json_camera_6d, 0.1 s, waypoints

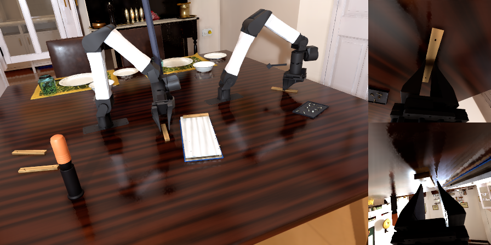R -81 26 1109, 19 92 -34, 98 -15 14, 34. L 533 -185 1417, 8 88 47, 57 -43 70, 18. Camera 542, -7 -88 -46
{"right": {"position": [-0.081, 0.026, 1.109], "rotation": [-0.075, 0.363, 0.929, 0.979, -0.150, 0.138], "gripper": 0.034}, "left": {"position": [0.533, -0.185, 1.417], "rotation": [-0.819, -0.212, 0.534, 0.569, -0.425, 0.704], "gripper": 0.018}}

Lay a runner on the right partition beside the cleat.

{"right": {"position": [-0.081, 0.026, 1.108], "rotation": [-0.071, 0.363, 0.929, 0.977, -0.162, 0.137], "gripper": 0.034}, "left": {"position": [0.533, -0.186, 1.417], "rotation": [-0.816, -0.213, 0.537, 0.572, -0.425, 0.702], "gripper": 0.013}}
